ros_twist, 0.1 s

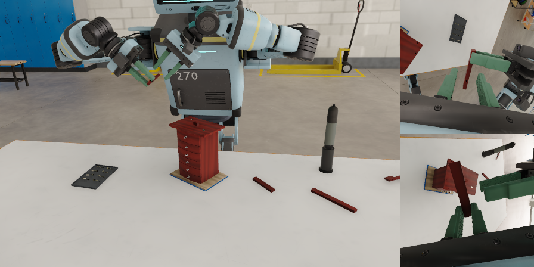R 501 -79 344, 0 71 -71, 0 71 71, 16. L 472 -39 366, 0 -71 -71, 0 -71 71, 37. Base. Camera 1452 287 575, -90 -20 -38, -20 98 -4

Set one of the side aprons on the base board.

right_twist: {linear: {x: 0.000, y: 0.000, z: 0.000}, angular: {x: 0.00, y: 0.00, z: 0.00}}
right_gripper: {position: 0.000}
left_twist: {linear: {x: -0.003, y: -0.035, z: -0.030}, angular: {x: 0.00, y: 0.00, z: -0.03}}
left_gripper: {position: 0.037}
cmd_vel: {linear: {x: 0.000, y: 0.000}, angular: {z: 0.00}}
